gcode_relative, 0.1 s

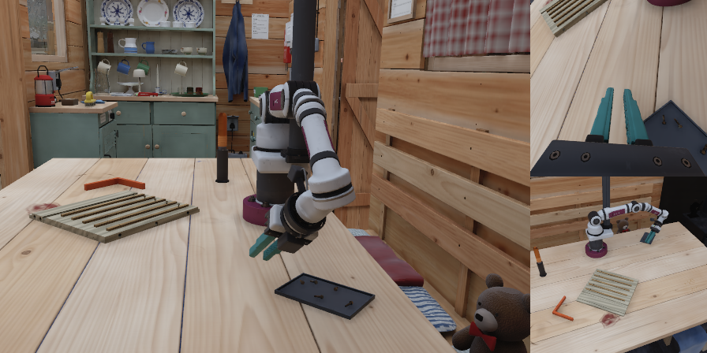R 83 394 819, 33 -67 -66, -94 -14 -32, 16. Camera 188 1221 1149, -13 -97 -22, -99 12 2

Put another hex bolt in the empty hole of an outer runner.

G91 G1 X-19.6 Y5.2 Z-1.7 A-0.6 B3.1 C5.4 S16.1
